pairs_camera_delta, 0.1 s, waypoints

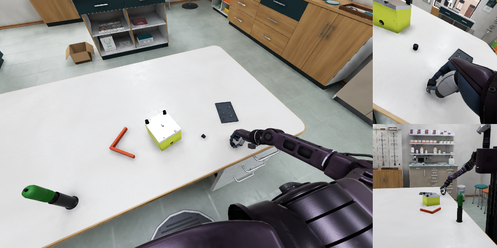R 225 96 734, -29 66 69, -40 -74 54, 6, tips 13 25 104, 13 51 105, 5 37 55, -8 35 48, -18 35 44. Base. Head -18 54. Camera 1426, 0 -59 -81

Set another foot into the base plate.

position x=-4 y=+0 z=-3 rotation rx=+7.4 ry=+12.6 rz=-10.0 grip=-6 thumb thumb_x=+0 thumb_y=+8 thumb_z=-2 index index_x=+1 index_y=-8 index_z=-2 middle middle_x=+0 middle_y=+0 middle_z=+0 ring ring_x=+0 ring_y=-1 ring_z=+0 little little_x=+0 little_y=-1 little_z=+1 | base forward=+0 left=-1 turn_left=+0.0
